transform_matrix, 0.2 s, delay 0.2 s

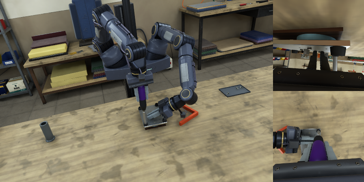R 616 -96 190, 1 0 -100, 0 -100 0, 32. L 577 -59 43, -30 -82 -50, 94 -34 0, 8. Base. Camera 1398 -246 688, -85 14 -50, 23 97 -12
right matrix: 1.000 0.002 0.008 0.616 0.002 -1.000 0.002 -0.096 0.008 -0.002 -1.000 0.190; gripper: 0.032
left matrix: 0.165 0.941 -0.296 0.577 0.470 -0.339 -0.815 -0.059 -0.867 -0.005 -0.498 0.043; gripper: 0.008
base: 0.000 0.000 0.000

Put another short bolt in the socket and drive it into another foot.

right matrix: 1.000 0.002 0.007 0.613 0.001 -1.000 0.003 -0.094 0.007 -0.003 -1.000 0.219; gripper: 0.000
left matrix: 0.165 0.941 -0.296 0.577 0.472 -0.339 -0.813 -0.058 -0.866 -0.006 -0.500 0.042; gripper: 0.009
